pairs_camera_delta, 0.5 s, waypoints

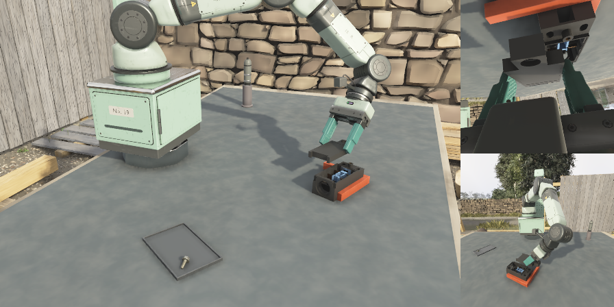R 271 -24 1014, -46 88 -14, 69 25 -68, 60. Camera 476, -1 -92 -40

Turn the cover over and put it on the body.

position x=-1 y=+31 z=-47 rotation rx=-2.6 ry=+1.1 rz=-2.4 grip=-10
